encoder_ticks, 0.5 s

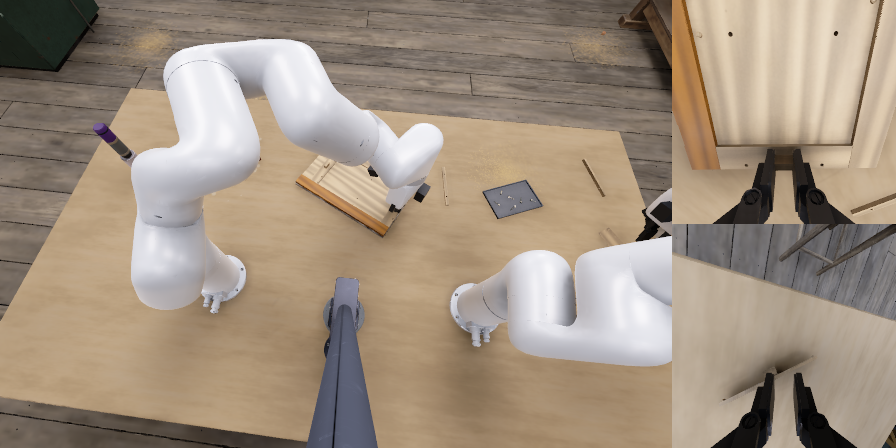R joints 83 -26 -136 117 -43 60 49, 275 -760 78, -33 -8 -94, -91 -22 34, 19. L joints 72 25 -12 117 8 39 116, 319 -121 47, 1 0 -100, 88 -48 1, 17. Camera -100 7 785, 41 5 -91, 12 -99 0
2992,1750,504,3379,1557,2733,2608,19,2868,2333,1907,3378,2139,2490,3368,17

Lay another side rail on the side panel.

3105,1639,427,3198,1653,2927,2910,19,2868,2336,1908,3378,2139,2488,3367,0
